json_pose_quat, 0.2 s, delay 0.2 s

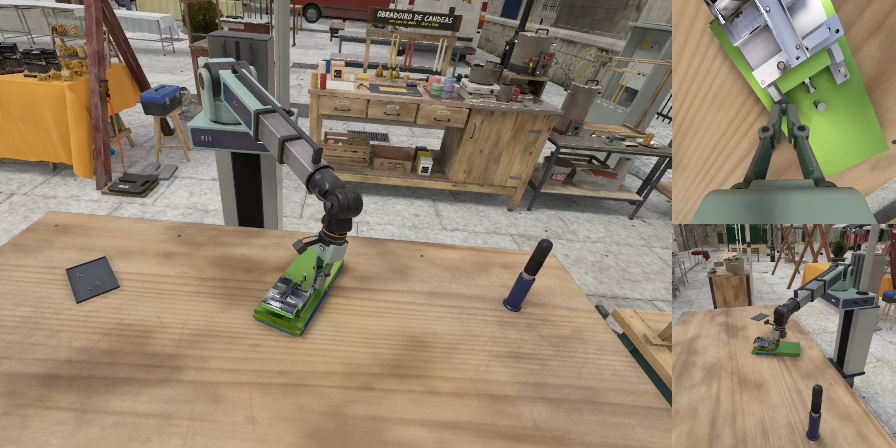R 636 354 54, 14 -20 -97, -79 -61 1, 6. Base. Camera 1279 358 686, -82 4 -57, -1 100 8
{"arm": {"position": [0.636, 0.354, 0.054], "rotation": [0.058, 0.892, -0.435, 0.110], "gripper": 0.006}, "base": [0.000, 0.000, 0.000]}

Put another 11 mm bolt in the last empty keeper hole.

{"arm": {"position": [0.638, 0.353, 0.051], "rotation": [0.060, 0.891, -0.436, 0.110], "gripper": 0.000}}
